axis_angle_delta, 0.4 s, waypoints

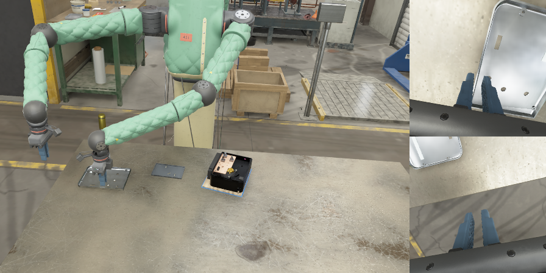R 826 -576 171, 0 0 -100, 100 0 0, 14. L 813 -345 48, 0 0 -100, -100 1 0, 15. Base. Camera 2036 102 1041, -86 -1 -51, -4 100 5

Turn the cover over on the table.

right position: 0.0 0.0 0.0
left position: 0.1 0.0 -3.3; rotation: -0.21 -0.89 -0.41 0.1
